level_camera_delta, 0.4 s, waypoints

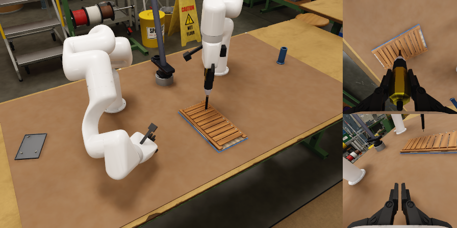R -90 802 820, 32 38 87, 81 36 -45, 6. L 149 623 1015, 0 100 0, -7 0 100, 33. Camera 900, 0 64 77, 100 1 0

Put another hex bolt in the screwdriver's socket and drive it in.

R407499461491526549502 L567524542500506499467
